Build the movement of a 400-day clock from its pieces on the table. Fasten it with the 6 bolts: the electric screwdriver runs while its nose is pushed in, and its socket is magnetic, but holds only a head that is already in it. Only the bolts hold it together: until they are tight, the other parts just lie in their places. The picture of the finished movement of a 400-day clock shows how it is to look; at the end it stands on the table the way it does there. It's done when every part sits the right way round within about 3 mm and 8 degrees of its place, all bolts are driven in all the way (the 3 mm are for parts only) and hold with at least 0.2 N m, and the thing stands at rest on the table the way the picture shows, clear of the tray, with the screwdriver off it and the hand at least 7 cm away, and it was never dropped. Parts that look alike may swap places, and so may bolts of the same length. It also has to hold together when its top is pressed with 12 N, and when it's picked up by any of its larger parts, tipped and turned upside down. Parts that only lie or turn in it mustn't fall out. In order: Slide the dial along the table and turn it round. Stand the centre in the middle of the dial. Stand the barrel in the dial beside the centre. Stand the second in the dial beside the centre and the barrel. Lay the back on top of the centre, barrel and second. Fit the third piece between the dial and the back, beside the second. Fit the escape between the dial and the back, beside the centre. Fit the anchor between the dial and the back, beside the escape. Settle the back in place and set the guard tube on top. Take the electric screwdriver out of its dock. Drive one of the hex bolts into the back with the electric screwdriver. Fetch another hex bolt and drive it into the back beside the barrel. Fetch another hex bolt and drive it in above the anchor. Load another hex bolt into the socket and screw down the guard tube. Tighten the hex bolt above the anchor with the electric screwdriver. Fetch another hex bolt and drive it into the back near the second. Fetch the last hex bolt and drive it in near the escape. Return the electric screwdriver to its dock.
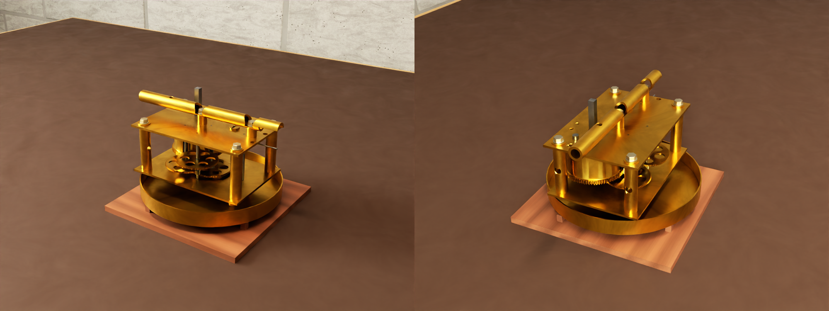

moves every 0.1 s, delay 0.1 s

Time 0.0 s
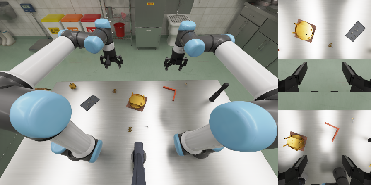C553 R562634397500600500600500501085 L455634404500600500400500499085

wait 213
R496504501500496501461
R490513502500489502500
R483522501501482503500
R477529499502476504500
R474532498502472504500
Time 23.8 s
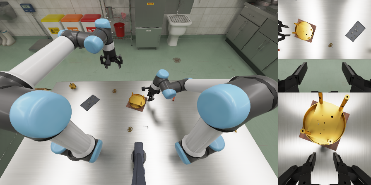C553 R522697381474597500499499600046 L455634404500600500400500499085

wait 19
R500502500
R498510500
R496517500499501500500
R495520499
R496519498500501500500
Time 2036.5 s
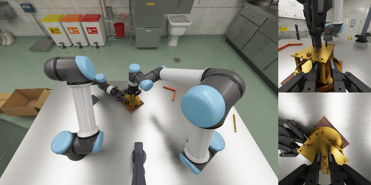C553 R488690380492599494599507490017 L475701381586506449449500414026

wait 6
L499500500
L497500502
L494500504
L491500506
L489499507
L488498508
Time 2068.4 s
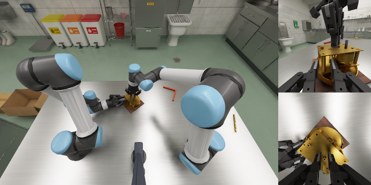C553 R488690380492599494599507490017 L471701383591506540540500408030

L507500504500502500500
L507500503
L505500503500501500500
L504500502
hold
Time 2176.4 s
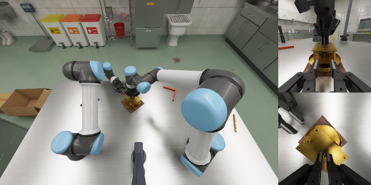C553 R488690377500600499600499491008 L470699399564504423423501436030

hold
hold
hold
hold
hold
hold
hold
hold
hold
hold
hold
hold
hold
hold
hold
hold
hold
hold
hold
hold
hold
hold
hold
hold
hold
hold
hold
hold
hold
hold
hold
hold
hold
hold
hold
hold
hold
hold
hold
hold
hold
hold
hold
hold
hold
hold
hold
hold
hold
hold
R500501500500499500500
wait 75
R500500500
hold
hold
hold
R500500499
R501500499500499500500
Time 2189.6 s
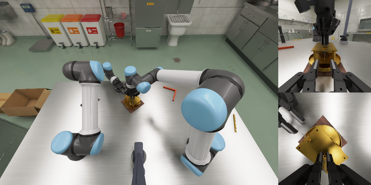C553 R488690377500600499600499492008 L470699399564504423423501436030

hold
R500500500
hold
hold
hold
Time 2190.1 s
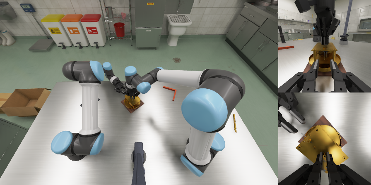C553 R488690377500600499600500493008 L470699399564504423423501436030

hold
hold
hold
hold
hold
hold
hold
hold
hold
hold
hold
hold
hold
hold
hold
hold
hold
hold
hold
hold
hold
hold
hold
hold
hold
hold
hold
hold
hold
hold
hold
hold
hold
hold
hold
hold
hold
hold
hold
hold
hold
hold
hold
hold
hold
hold
hold
hold
hold
R500500501500499500500
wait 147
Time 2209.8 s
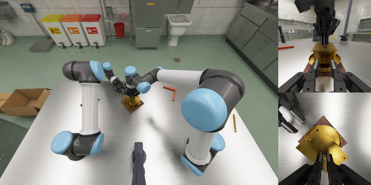C553 R488690377500600499600500494008 L470699399564504423423501436030

hold
R500500500500500500514
R500500500500500500509
hold
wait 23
R500492500
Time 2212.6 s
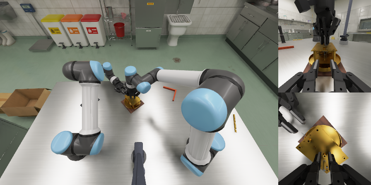C553 R488690377500600499600500494018 L470699399564504423423501436030

R501481500
R504469505501502500500
R509461512500504500504
R515459519500507500500
R521460524500510500500
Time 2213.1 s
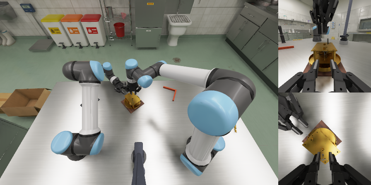C553 R491676381500600500599500490021 L470699399564504423423501436030

R524462525499512500500
R526462526499512500500
R527461525500512499500
R527461522500512499500
R527461519500512500500
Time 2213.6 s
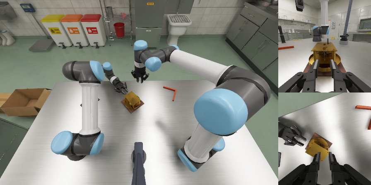C553 R505655394500600500595500468022 L470699399564504423423501436030

R529461517500512499500
R531463516500512499500
R535465516500513499500
R540472517499515499500
R544479518500517500500
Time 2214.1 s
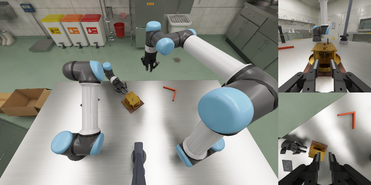C553 R522635403500600500584500447022 L470699399564504423423501436030

R546489519500517500500
R548494520500518499500
R550498519499519499500
R551500517500519499500
R551502515500518499500
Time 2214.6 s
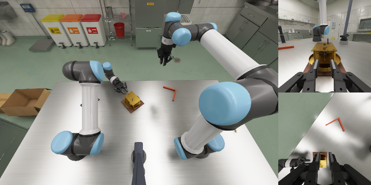C553 R548630413499600500561500421022 L470699399564504424423501436030

R550501512500519499500
R551501509500519499500
R552501507501519499500
R551502505500519499500
R550501502500520499500
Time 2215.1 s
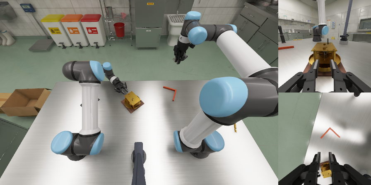C553 R576630419500600500530500405022 L470699399564504424423501436030

R550501500500520499500
R552501497500520500500
R553503495500520500500
R553502493500520499500
R552502490500520499500
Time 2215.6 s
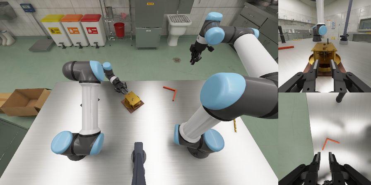C553 R604631417499600500492500400022 L470699399564504424423501436030

R552503488500520499500
R551503486500520499500
R551502484500521499500
R549500482500521499500
R549501480499521499500
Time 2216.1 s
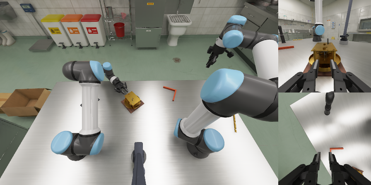C553 R633632410499600501455500411022 L470699399564504424423501436030

R547501477499521499500
R545500474500521499500
R542500472500521499500
R542503471499522499500
R542503469499522500500
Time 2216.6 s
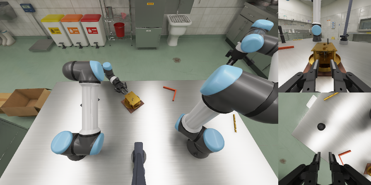C553 R657633396500600500424500436022 L470699399564504424423501436030

R541503467500522500500
R538504465500522499500
R537504462499522499500
R535509462499522499500
R533518464499521499500
